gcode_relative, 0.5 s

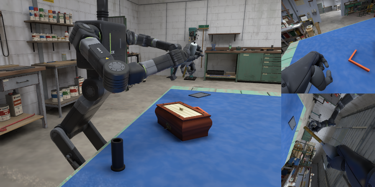R 525 78 324, 79 60 -10, -55 78 30, 0, tips 18 67 115, 21 78 126, 4 42 122, -12 59 120, -29 65 109. L 423 351 186, 2 -41 -91, -100 -3 -1, 2, tips 17 -34 107, 18 -59 108, 6 -43 74, -10 -40 66, -21 -39 59. Base. Camera 632 -1066 401, -35 91 -24, 93 36 -1

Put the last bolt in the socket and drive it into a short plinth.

T2 G91 G1 X10.0 Y44.6 Z6.4 A2.1 B0.1 C-1.7 S1.9
